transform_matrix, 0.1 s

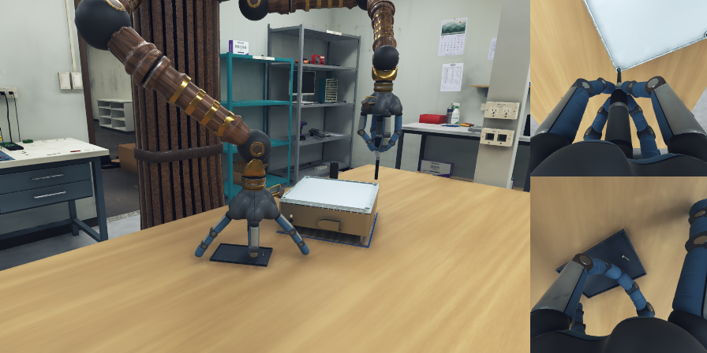R 601 -260 772, 0 -1 -100, 75 -66 0, 0, tips 0 -8 162, 137 0 165, 0 8 162, -136 0 166. L 654 280 1000, 2 1 -100, -71 -70 -2, 22, tips 0 20 177, 19 -2 177, -4 -22 177, -22 3 178. Base. Camera 1210 -852 1198, -67 70 -25, 72 69 1
right matrix: 0.657 0.754 -0.004 0.601 0.754 -0.657 -0.006 -0.260 -0.007 0.000 -1.000 0.772; gripper: 0.000; thumb: 0.000 -0.008 0.162; index: 0.137 0.000 0.165; middle: 0.000 0.008 0.162; ring: -0.136 0.000 0.166
left matrix: 0.702 -0.712 0.017 0.654 -0.712 -0.702 0.011 0.280 0.004 -0.019 -1.000 1.000; gripper: 0.022; thumb: 0.000 0.020 0.177; index: 0.019 -0.002 0.177; middle: -0.004 -0.022 0.177; ring: -0.022 0.003 0.178
base: 0.000 0.000 0.000

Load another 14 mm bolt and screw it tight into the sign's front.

right matrix: 0.657 0.754 -0.006 0.601 0.754 -0.657 -0.006 -0.260 -0.008 -0.001 -1.000 0.776; gripper: 0.001; thumb: 0.000 -0.007 0.161; index: 0.131 0.000 0.169; middle: 0.000 0.006 0.160; ring: -0.131 0.000 0.169
left matrix: 0.702 -0.712 0.016 0.654 -0.712 -0.702 0.010 0.280 0.004 -0.019 -1.000 1.001; gripper: 0.007; thumb: 0.001 -0.003 0.162; index: -0.014 -0.001 0.153; middle: -0.003 0.012 0.153; ring: 0.014 0.001 0.153
